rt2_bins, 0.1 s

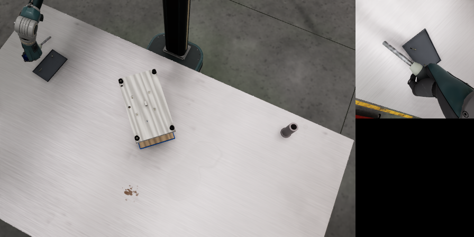R 551 -475 68, 26 -77 -59, 13 63 -77, 0, tips 35 65 102, 20 39 66, 6 37 66, -9 33 61, -22 32 59. Base. Camera 885 477 1310, -28 -13 -95, -44 90 1

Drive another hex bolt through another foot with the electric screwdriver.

0 137 142 123 144 133 145 255 128 128 128 128 128 128 128 128 128 128 128 128 128 128 128 128 128 128
